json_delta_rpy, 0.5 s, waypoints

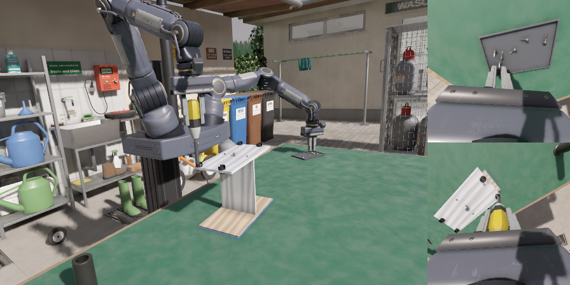R 414 -344 327, 0 -1 -100, -49 -87 1, 33. L 435 555 28, -3 2 -100, -67 -74 0, 10. Base. Camera 929 -908 436, -61 76 -23, 79 61 -7

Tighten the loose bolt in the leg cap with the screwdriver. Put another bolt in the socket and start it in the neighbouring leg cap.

{"right": {"position": {"x": -0.7, "y": 0.5, "z": -3.1}, "rotation": {"roll": 0.3, "pitch": -0.1, "yaw": -0.1}, "grip": 0.00}, "left": {"position": {"x": -1.5, "y": -0.5, "z": -14.1}, "grip": 0.00}, "base": {"forward": 0.0, "left": 0.4, "turn_left": 0.0}}
